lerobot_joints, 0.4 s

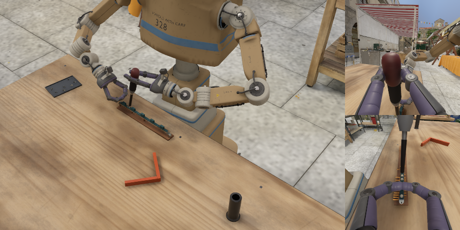R joints 30 43 -41 104 -54 5 128, 362 -96 57, 12 86 -50, 99 -14 0, 0, tips 0 -7 129, 0 4 129. L joints 48 40 -80 108 5 24 149, 358 -20 233, 11 -97 20, -99 -9 9, 12, tips 0 -7 150, 0 -36 157. Torso joints 446. Base. Camera 1352 844 1178, -61 -42 -67, -56 83 -1
{"right_j1.pos": 30.1, "right_j2.pos": 43.3, "right_j3.pos": -41.2, "right_j4.pos": 104.4, "right_j5.pos": -54.3, "right_j6.pos": 4.9, "right_j7.pos": 128.3, "right_grip.pos": 0, "right_thumb_x.pos": 0.0, "right_thumb_y.pos": -6.6, "right_thumb_z.pos": 129.1, "right_index_x.pos": 0.0, "right_index_y.pos": 3.7, "right_index_z.pos": 129.5, "left_j1.pos": 48.1, "left_j2.pos": 39.6, "left_j3.pos": -79.8, "left_j4.pos": 108.1, "left_j5.pos": 5.4, "left_j6.pos": 23.8, "left_j7.pos": 149.0, "left_grip.pos": 10, "left_thumb_x.pos": 0.0, "left_thumb_y.pos": -7.4, "left_thumb_z.pos": 150.4, "left_index_x.pos": 0.0, "left_index_y.pos": -36.2, "left_index_z.pos": 156.9, "t1.pos": 446.1, "forward.pos": 0.0, "left.pos": 0.0, "turn_left.pos": 0.0}

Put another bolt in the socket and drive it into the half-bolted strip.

{"right_j1.pos": 30.1, "right_j2.pos": 43.3, "right_j3.pos": -41.2, "right_j4.pos": 104.6, "right_j5.pos": -54.3, "right_j6.pos": 4.8, "right_j7.pos": 128.4, "right_grip.pos": 0, "right_thumb_x.pos": 0.0, "right_thumb_y.pos": -5.3, "right_thumb_z.pos": 128.5, "right_index_x.pos": 0.0, "right_index_y.pos": 0.4, "right_index_z.pos": 126.8, "left_j1.pos": 62.5, "left_j2.pos": 34.1, "left_j3.pos": -81.5, "left_j4.pos": 116.6, "left_j5.pos": -8.6, "left_j6.pos": 0.2, "left_j7.pos": 155.0, "left_grip.pos": 0, "left_thumb_x.pos": 6.0, "left_thumb_y.pos": -58.6, "left_thumb_z.pos": 108.4, "left_index_x.pos": -6.0, "left_index_y.pos": 25.9, "left_index_z.pos": 139.9, "t1.pos": 445.4, "forward.pos": 0.0, "left.pos": 0.0, "turn_left.pos": 0.0}
